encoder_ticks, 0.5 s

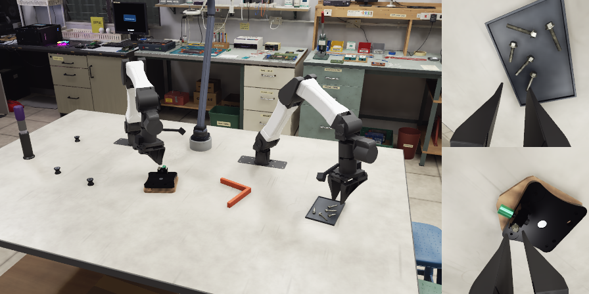R joints 41 24 85 69 96 75, 328 -37 78, 9 -5 -99, 56 83 1, 19. L joints -54 30 83 60 92 85, 340 625 47, 4 12 -99, -65 -75 -11, 34. Camera 1578 656 777, -86 -30 -41, -33 94 -1
2511,2317,3015,2836,3137,2896,19,1430,2393,2989,2733,3095,3014,34

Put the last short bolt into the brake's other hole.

2450,2224,3069,2825,3105,2595,40,1511,2306,3111,2615,3150,3107,34
